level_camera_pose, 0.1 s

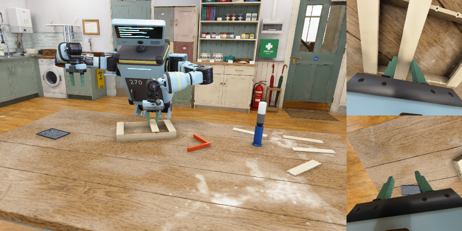R -577 259 1393, 0 100 0, 97 0 -23, 56. L -108 436 1236, 0 100 0, -98 0 -20, 36. Base. Camera 491, 1 31 95, 100 -2 0
R356565598500600500597500477056 L473609559500600500402500480036 B500500500

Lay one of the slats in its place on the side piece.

L473611559499600500402500480000
